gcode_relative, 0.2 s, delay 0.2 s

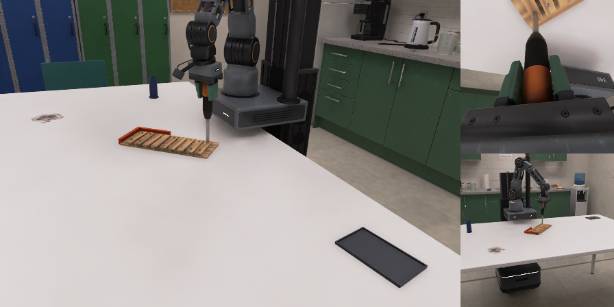R 292 207 185, -14 -7 -99, 45 -89 0, 33. Base. Camera 726 1208 469, -42 -81 -41, -89 45 3

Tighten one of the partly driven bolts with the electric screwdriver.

G91 G1 X-1.2 Y-0.6 Z-0.5 A0.0 B0.0 C0.0 S0.1
